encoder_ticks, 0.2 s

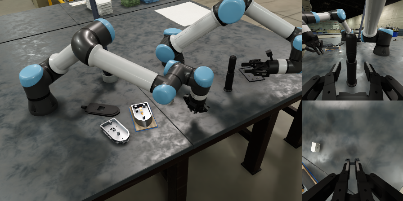R joints 35 55 50 93 70 -81, 572 204 64, -35 16 -92, 87 42 -26, 13. L joints -42 51 66 30 77 0, 521 578 140, -57 -82 -4, -82 57 0, 58. Camera 1306 -400 865, -70 36 -62, 49 87 -5
2448,2674,2616,3105,2848,1129,13,1572,2630,2804,2388,2921,2053,58

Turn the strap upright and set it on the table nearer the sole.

2435,2674,2616,3080,2812,1268,0,1572,2630,2803,2388,2921,2053,58
